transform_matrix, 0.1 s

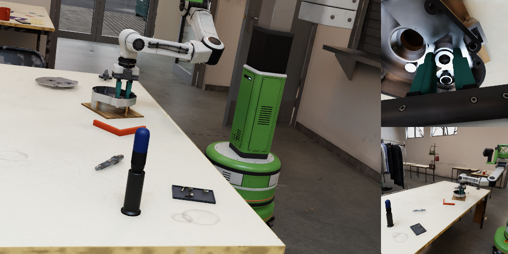R 679 352 63, 0 0 -100, -100 1 0, 27. Base. Camera 1122 2331 553, -34 -90 -27, -94 30 17
matrix: -0.005 -1.000 0.003 0.679 -1.000 0.005 0.003 0.352 -0.004 -0.003 -1.000 0.063; gripper: 0.027
base: 0.000 0.000 0.000

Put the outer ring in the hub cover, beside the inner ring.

matrix: -0.005 -1.000 0.003 0.678 -1.000 0.005 0.003 0.352 -0.003 -0.003 -1.000 0.063; gripper: 0.042
